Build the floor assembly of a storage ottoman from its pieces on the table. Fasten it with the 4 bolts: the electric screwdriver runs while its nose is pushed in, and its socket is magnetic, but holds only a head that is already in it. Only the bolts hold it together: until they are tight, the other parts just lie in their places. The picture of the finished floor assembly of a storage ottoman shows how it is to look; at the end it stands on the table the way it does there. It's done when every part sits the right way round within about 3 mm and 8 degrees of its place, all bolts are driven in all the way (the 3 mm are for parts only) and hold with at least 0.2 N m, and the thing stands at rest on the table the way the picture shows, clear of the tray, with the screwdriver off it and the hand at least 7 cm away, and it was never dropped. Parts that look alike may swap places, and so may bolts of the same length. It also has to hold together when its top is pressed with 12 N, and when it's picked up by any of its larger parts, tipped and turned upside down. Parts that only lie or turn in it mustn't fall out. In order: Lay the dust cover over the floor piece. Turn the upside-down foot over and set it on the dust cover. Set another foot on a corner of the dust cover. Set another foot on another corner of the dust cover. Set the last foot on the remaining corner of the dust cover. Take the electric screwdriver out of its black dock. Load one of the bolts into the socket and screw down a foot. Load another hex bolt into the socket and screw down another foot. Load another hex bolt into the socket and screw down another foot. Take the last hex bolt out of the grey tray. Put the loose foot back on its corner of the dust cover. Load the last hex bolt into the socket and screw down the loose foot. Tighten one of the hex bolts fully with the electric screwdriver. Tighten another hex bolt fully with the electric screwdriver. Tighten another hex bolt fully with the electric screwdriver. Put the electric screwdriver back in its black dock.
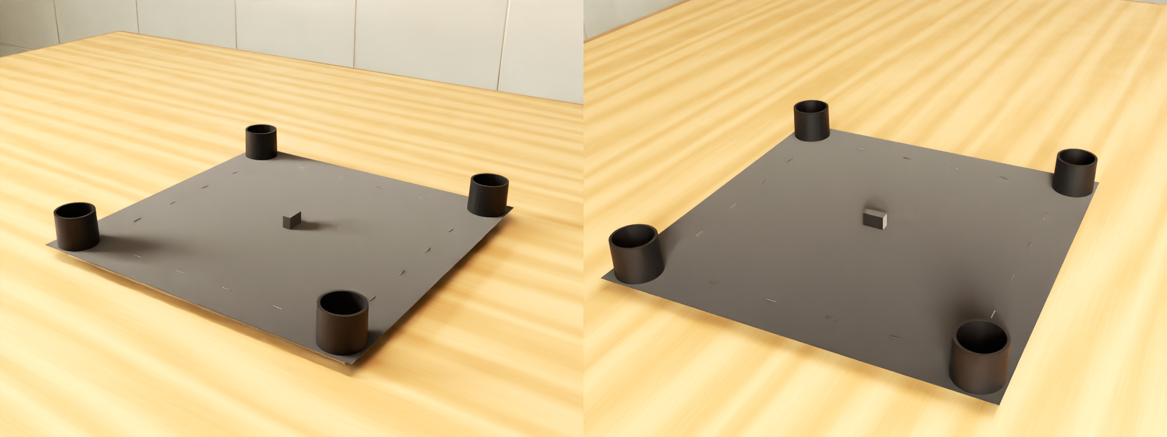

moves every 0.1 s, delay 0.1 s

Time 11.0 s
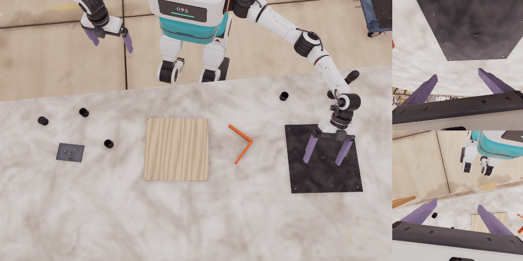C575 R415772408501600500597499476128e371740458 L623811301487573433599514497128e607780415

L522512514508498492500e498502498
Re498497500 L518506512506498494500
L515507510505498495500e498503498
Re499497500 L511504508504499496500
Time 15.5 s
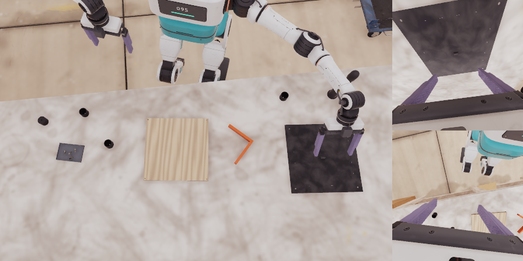C575 R415772409501600500597499476128e370740459 L635817310502583445600500502128e607780415

L500524509500500501460
L500526507500500501460
L499524503500500500460
L500517501500501500467
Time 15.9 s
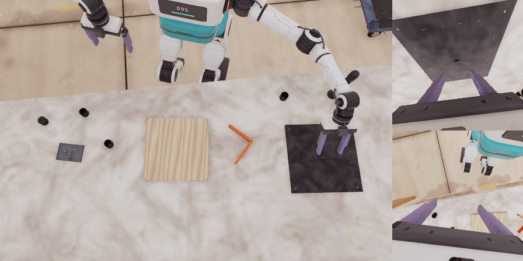C575 R415772409501600500597499476128e370740459 L635827313501583444600500502071e611784421

L500510500
hold
hold
hold
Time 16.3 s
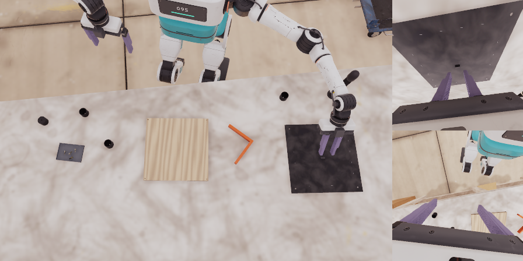C575 R415772409501600500597499476128e370740459 L635832313501583444600500501038e612785422

hold
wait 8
L500502499
L500506497500499500500
L501511493
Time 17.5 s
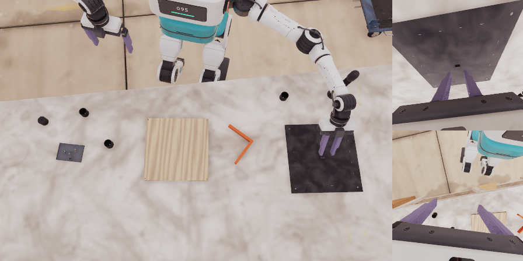C575 R415772409500600500597499476128e370740459 L635833313501583444600500502038e612785422

L502515490
L502515492
L501514496
L501511499
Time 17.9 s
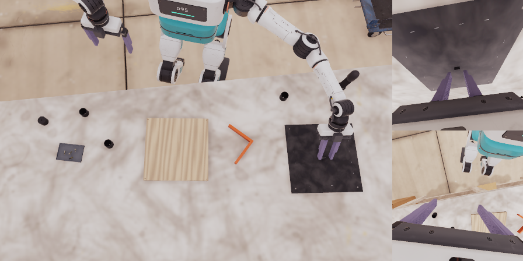C575 R415772409500600500597499476128e370740459 L636839310501583445600500502038e609787418

L501508499
hold
L500501500
L500500500500500500472
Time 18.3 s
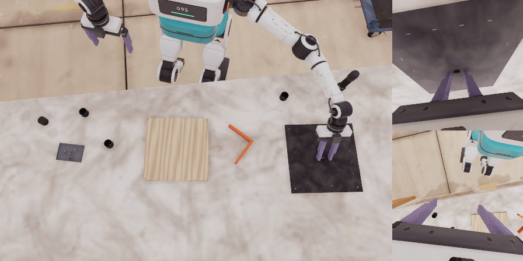C575 R415772409500600500597499476128e370740459 L636842309501583444600500502038e608788417

hold
hold
hold
hold
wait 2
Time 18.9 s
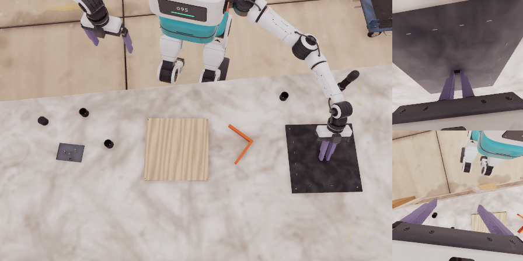C575 R415772409500600500597499476128e370740459 L636842309501583444600500502016e608788417

hold
hold
L500500500500500500492
hold
hold
hold
hold
L500500500500500500504
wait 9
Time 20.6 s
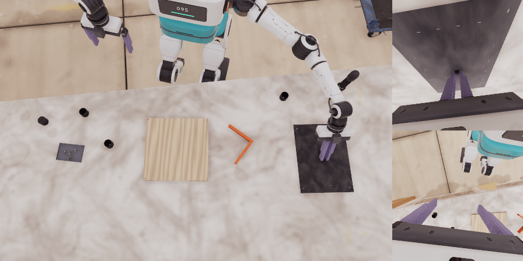C575 R415772409500600500597499476128e370740459 L636842309501583444600500502012e608788417

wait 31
L500499500
L500495500
L499489501
L498480501
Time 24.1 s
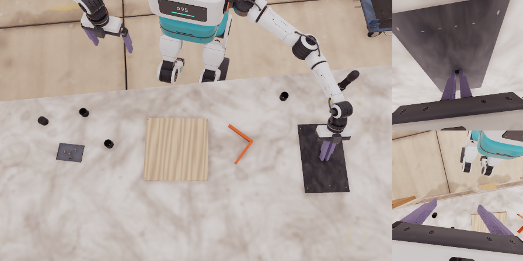C575 R415772409500600500597500476128e370740459 L636841309501583444600500502011e608788417

L494474501
L481471502
L468472504
L458481505
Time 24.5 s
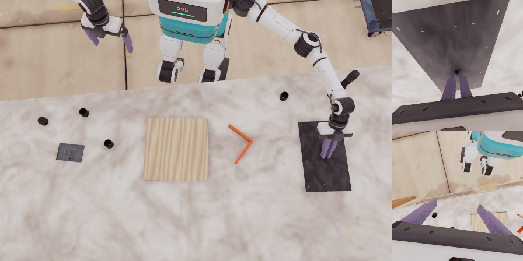C575 R415772409500600500597500476128e370740459 L630829310502583444600500502011e611784421

L451492505
L448498506
L448499507
L447501508
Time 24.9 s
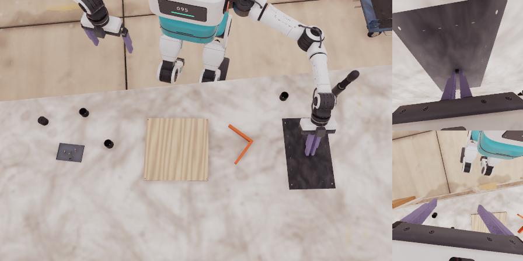C575 R415772409500600500597500476128e370740459 L609825313502583444600499503011e613784424

L448501507500501501509
L448501507
L447501507501501500500
L447501506
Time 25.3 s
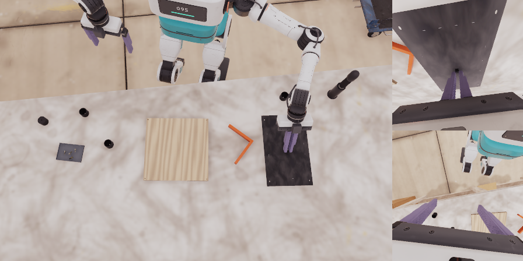C575 R415772409500600500597500476128e370739459 L586825316501583444600500502011e611786422

L448500506
L448500506
L448500506500501501500
L448500506
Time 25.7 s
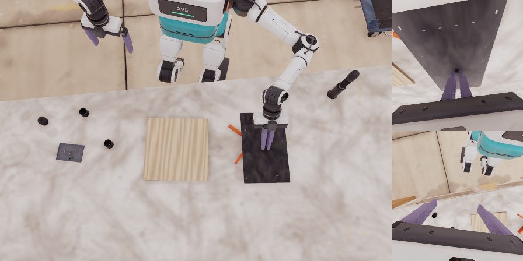C575 R415772409500600500597500476128e370739459 L566825319501583445600499502011e607788416

L448500507500501500500
L449500507
L449501506
L449500506e471501477
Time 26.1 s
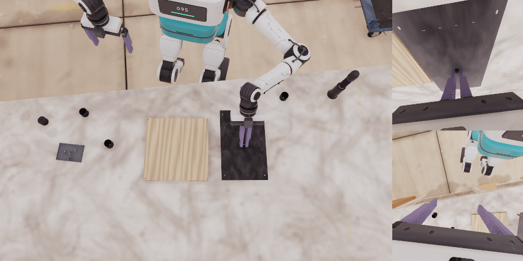C575 R415772409500600500597500476128e370739459 L540825322501583444600500501011e594791404

L449500507500501500500
L448499507
L448501506
L448500506
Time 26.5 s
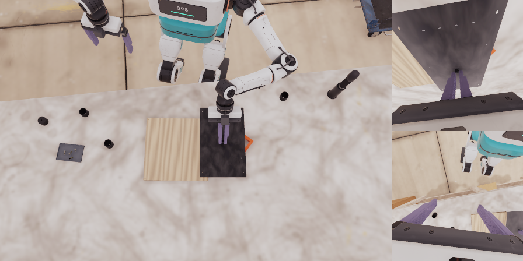C575 R415772409500600500597500476128e370739459 L518825325500583444600499500011e579792394

L448500507
L448499507
L448500506
L449502505500501501500
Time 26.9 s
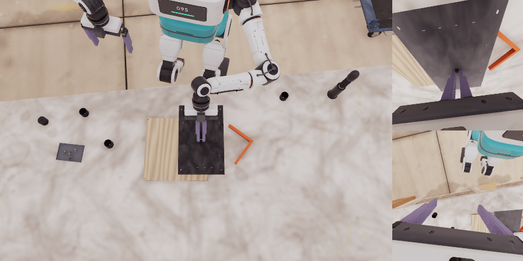C575 R415772409500600500597500476128e370739459 L498825328501583444600499500011e565792389

L452508505
L461516504499501500500
L472521504
L485520502
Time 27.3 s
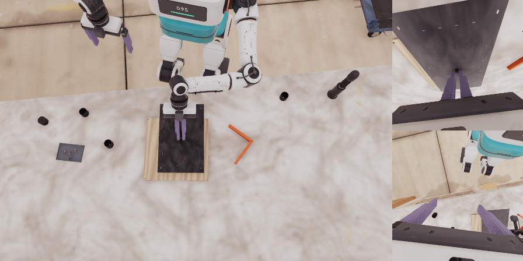C575 R415772409500600500597500476128e370739459 L476830330500583444600499499011e545793387

L495514501
L500507501
hold
L500500500
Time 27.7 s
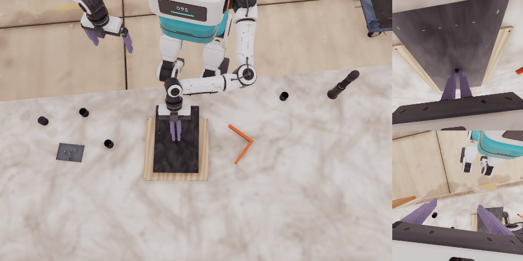C575 R415772409500600500597500476128e370739459 L473835331500583444600499499011e545795387

hold
hold
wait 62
L500500498
L500501494
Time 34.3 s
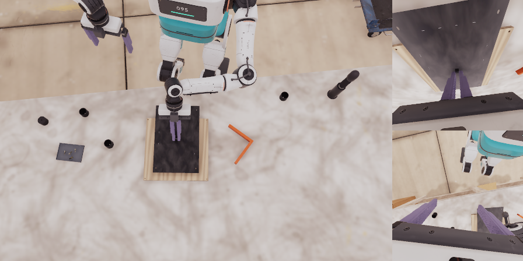C575 R415772409500600500597499476128e370739459 L473835331500583444600499499011e545795387

L499501489
L499501483
L500502480
L500502481
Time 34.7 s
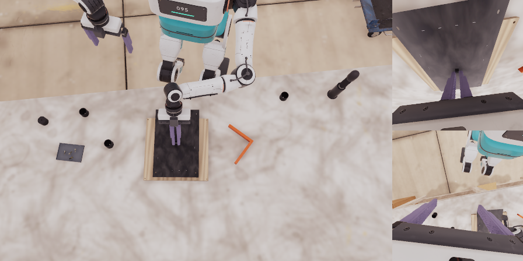C575 R415772409500600500597500476128e370739459 L473836325500583444600499499011e543794387

L500502485
L500503492
L499504497
L500503500
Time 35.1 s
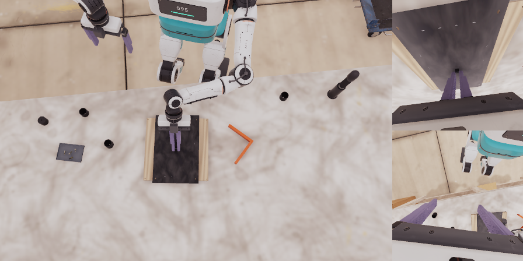C575 R415772409500600500597500476128e370739459 L473837320500583444600499499011e541794387

hold
hold
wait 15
L500501500501499500523
hold
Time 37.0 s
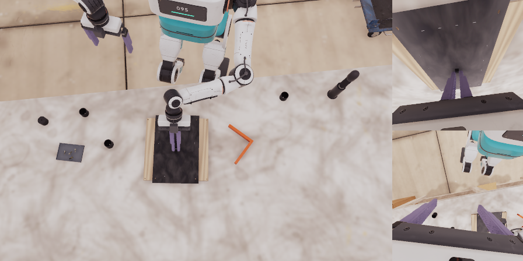C575 R415772409500600500597499476128e370739459 L473837320500583444600500499011e541794387

L500501500500500500500
hold
hold
hold
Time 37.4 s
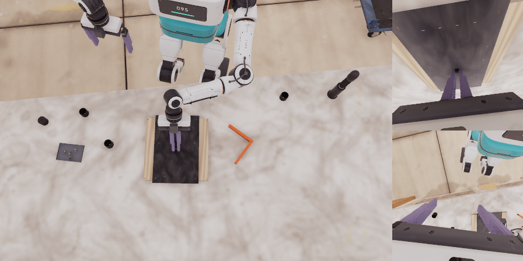C575 R415772409500600500597499476128e370739459 L473837320500583444600500499011e541794387

hold
hold
hold
L500500500
L500502500
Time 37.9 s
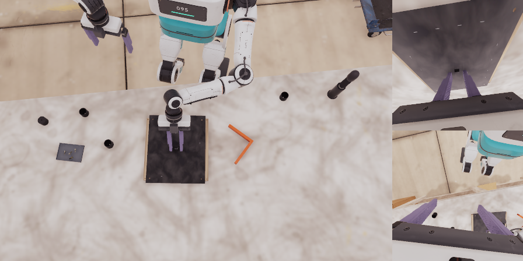C575 R415772409500600500597499476128e370739459 L473838320500583444600500499034e541794387

L500504500
L500504500
L500504500
L500505500
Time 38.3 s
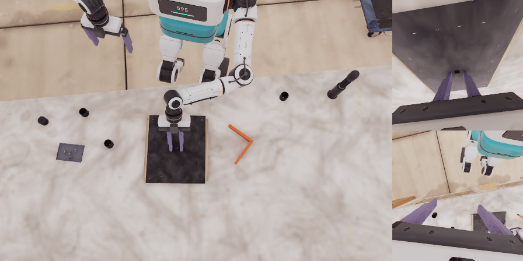C575 R415772409500600500597499476128e370739459 L473839320500583444600500499034e541795387

L500504500
L500505500
hold
hold
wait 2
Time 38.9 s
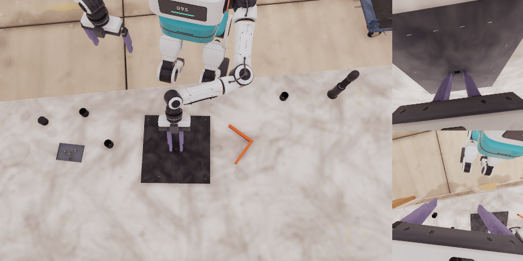C575 R415772409500600500597499476128e370739459 L473840320500583444600500499034e541795387

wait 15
L500504500
L500504501
hold
L500504502
L500504503
hold
L500505503
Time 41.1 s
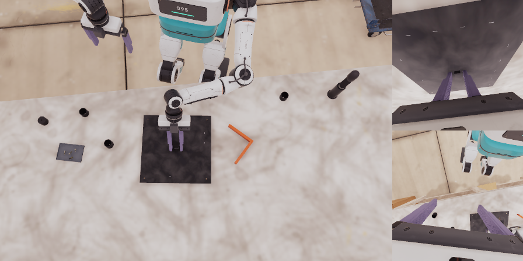C575 R415772409500600500597499476128e370739459 L473840320500582443600500499034e542795387

L500504503
hold
hold
hold
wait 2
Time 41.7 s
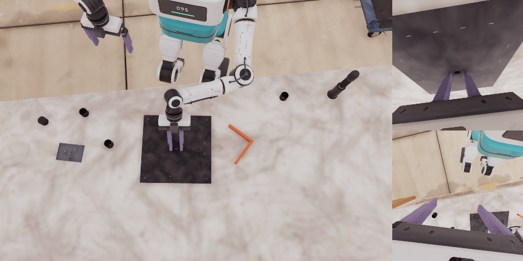C575 R415772409500600500597499476128e370739459 L473840321500583444600500499034e542796387

hold
hold
L500500500
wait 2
L500500499
L500501498
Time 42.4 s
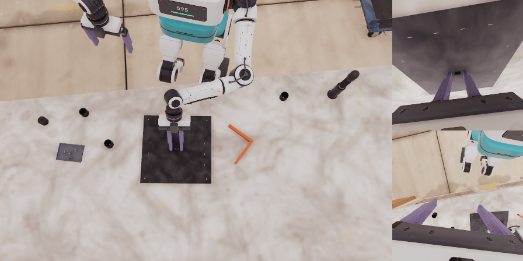C575 R415772409500600500597499476128e370739459 L473841321500583444600500499034e542796387

hold
L500501499
L500501498
hold
L500501498
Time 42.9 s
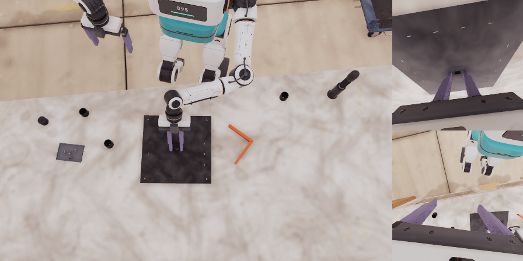C575 R415772409500600500597500476128e370739459 L473841320500583444600500499034e541796387

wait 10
L500502499
L500504499
L500505499
hold
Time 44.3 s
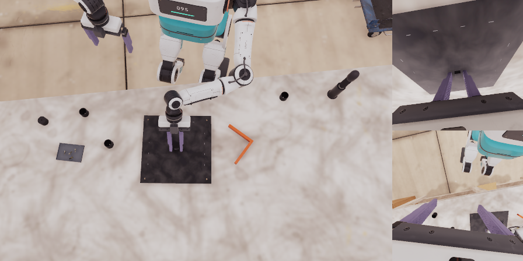C575 R415772409500600500597499476128e370739459 L473841320500583444600500499034e541796388

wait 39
R499501499500501500497
R495503496500505500500e499496505
R490506493499510500493e498493510
R486508491498515500500e497492514
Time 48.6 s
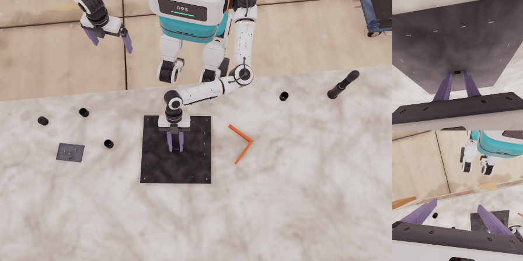C575 R414773408500600500596499471128e370738461 L473841320500583444600500499034e541796388

R482510489497519501487e498493515
R477512486497525501500
R473515483496529500493
R470517482496531500500e493505507
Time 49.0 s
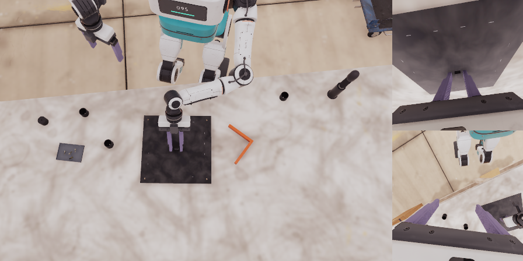C575 R407777404499600496584499446115e369737465 L473841320500583444600500499034e541796388

R470516482496531501493
R470515481495531501500
R470516482495532500493
R470517483495532500500
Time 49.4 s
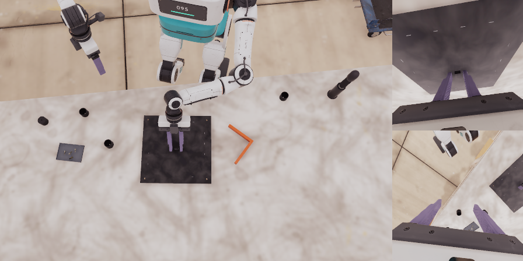C575 R394784396496599491550495414101e366739467 L473841320500583444600500499034e541796388

R470517482494531500494
R470516482494531499500e497504502
R471516483494531498494
R471515483494531498500 L501505499
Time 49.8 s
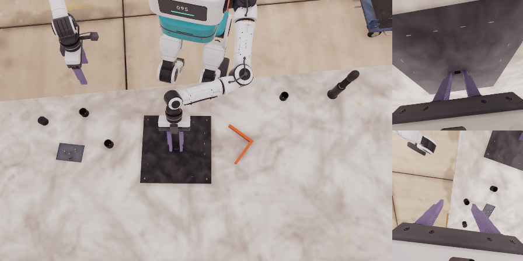C575 R380791389491599487504487401088e364742467 L473841320500583444600500499034e541796388

R471516482493530498494
R471516482493530498500
R470516483493531497495
R470516483492531497500e499504497
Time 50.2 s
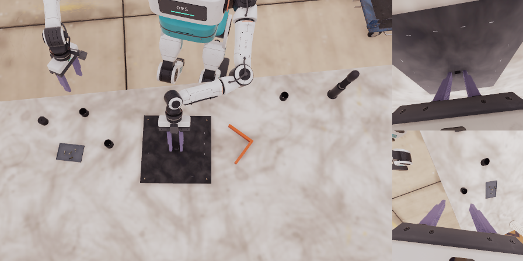C575 R368798382488598482458478412076e363745466 L473841320500583444600500499034e541796388

R471516482492530497496
R472515482491530496500
R471516483491530495497
R470516483491530495500
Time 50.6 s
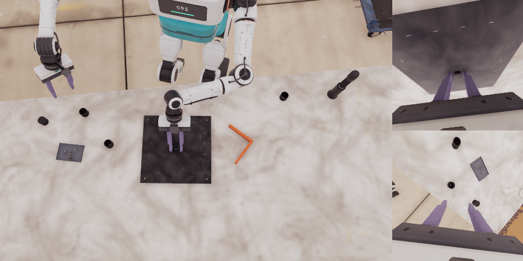C575 R355805374484596477422473443067e363748464 L473841320500583444600500499034e541796388

R470516482491530495500
R471515482490530495500
R471515482490529495500
R471516482490529494500
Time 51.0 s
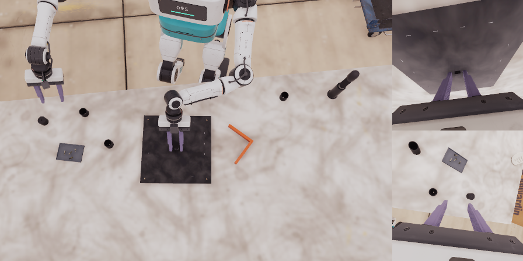C575 R340812366480594472403477494064e363753458 L473841320500583444600500499034e541796388

R470516482490529494503
R470517482489529494500
R471520482489529493500
R474524484490525494500
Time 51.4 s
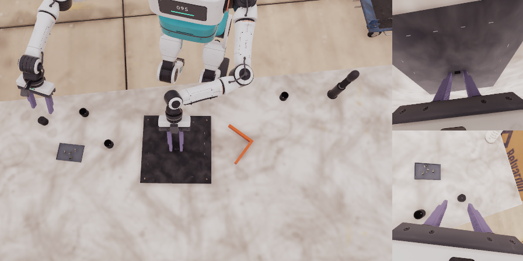C575 R327820359476592468409490540067e365759451 L473841320500583444600500499034e541796388

R479526487492520496495
R488522492495512498500
R495516496498505499500
R499508498
